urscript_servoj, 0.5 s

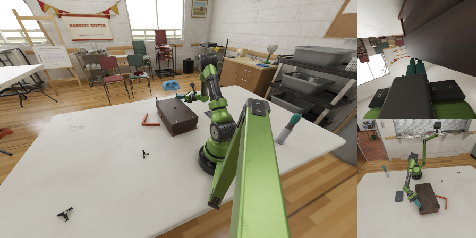R joints 49 41 -18 113 97 83 7, 377 -383 120, 95 -17 -25, 17 99 0, 6. Camera 16 421 561, 33 -73 -60, -91 -41 0
servoj([0.8498, 0.7168, -0.3197, 1.9731, 1.6940, 1.4403, 0.1220])
rq_move(239)

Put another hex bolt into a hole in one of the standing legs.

servoj([0.8511, 0.7215, -0.3186, 1.9731, 1.6962, 1.4433, 0.1160])
rq_move(198)
